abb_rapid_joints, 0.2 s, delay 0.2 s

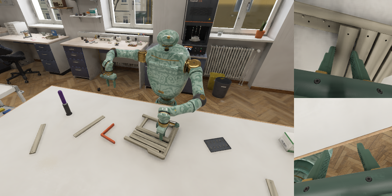R joints 101 82 -90 120 -125 108 -6, 412 -389 153, 0 1 -100, 18 -98 -1, 58. L joints 75 31 -63 72 102 -115 -14, 602 244 45, 0 1 -100, 100 7 0, 33. Torso joints 247. Base. Camera 1193 487 823, -69 -43 -58, -53 85 0
T_ROB_R: MoveAbsJ [101.4,81.9,-90.4,120.4,-125.0,108.0,-6.1], vmax, fine, tool0;
T_ROB_R: g_MoveTo 57.6;
T_ROB_L: MoveAbsJ [74.7,31.4,-63.2,71.6,102.4,-114.7,-13.9], vmax, fine, tool0;
T_ROB_L: g_MoveTo 32.6;
Set_torso [247.4];
Set_base [0.0,0.0,0.0];

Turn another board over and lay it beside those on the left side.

T_ROB_L: MoveAbsJ [74.4,31.2,-63.4,71.4,101.2,-114.3,-14.0], vmax, fine, tool0;
T_ROB_L: g_MoveTo 22.6;
Set_base [0.0,-0.2,0.0];
